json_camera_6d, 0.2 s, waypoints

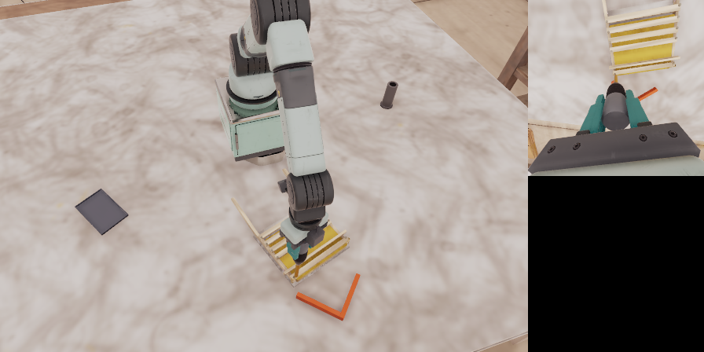R 84 163 893, 0 62 78, 79 -48 38, 36. Camera 1010, 0 -62 -78
{"arm": {"position": [0.084, 0.163, 0.893], "rotation": [-0.616, -0.617, 0.490, 0.788, -0.482, 0.383], "gripper": 0.036}}

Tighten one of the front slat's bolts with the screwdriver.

{"arm": {"position": [0.080, 0.168, 0.903], "rotation": [-0.615, -0.618, 0.490, 0.788, -0.483, 0.382], "gripper": 0.000}}
